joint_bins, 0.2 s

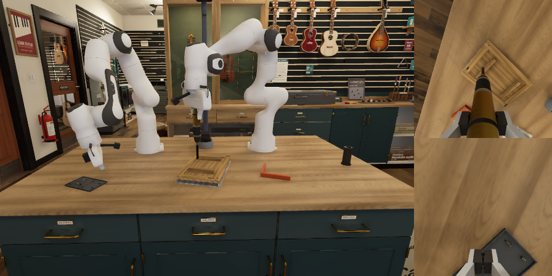R joints -57 20 35 144 -2 29 -134, 475 -478 65, -9 24 -97, 92 39 1, 2. L joints 16 12 28 111 -6 59 -17, 501 -43 297, 0 0 -100, -89 -45 0, 31. Camera 1476 -18 463, -97 2 -26, 2 100 -1

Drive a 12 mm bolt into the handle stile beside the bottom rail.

128 121 134 128 165 151 173 1 138 132 133 116 125 137 140 0
